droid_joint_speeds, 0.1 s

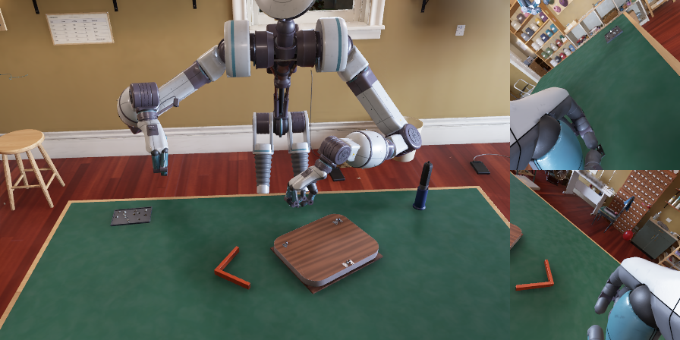R joints 35 57 10 122 63 -88 11, 604 -438 1053, 0 0 -100, 98 22 0, 9, tips 24 37 133, 26 79 135, 9 54 93. L joints 44 39 -42 126 50 -67 -18, 525 27 824, 14 -3 -99, -31 95 -8, 0, tips 25 -45 133, 28 -69 136, 8 -56 79. Torso joints 475. Base. Camera 1793 -144 1795, -85 0 -53, 2 100 -3

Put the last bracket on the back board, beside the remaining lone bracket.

[0.00, 0.00, 0.00, 0.00, 0.00, 0.00, 0.00, 0.93, 0.000, 0.000, 0.000, 0.000, 0.000, 0.000, 0.000, 0.000, 0.000, 0.37, -0.12, -0.16, -0.37, 0.64, -0.08, -0.75, 1.00, 0.000, 0.000, 0.000, 0.000, 0.000, 0.000, 0.000, 0.000, 0.000, 0.000, 0.000, 0.000, 0.00]
